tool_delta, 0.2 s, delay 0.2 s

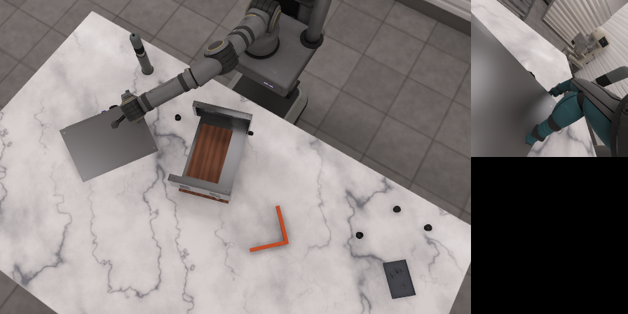R -368 1237 595, 0 100 0, -43 0 91, 81, tips 13 -11 103, 17 79 107, 3 89 105. Base. Camera 2072, 0 95 32, 100 0 0

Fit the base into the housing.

R500502468500500500499t500500500i500508498m500500500 B500500500
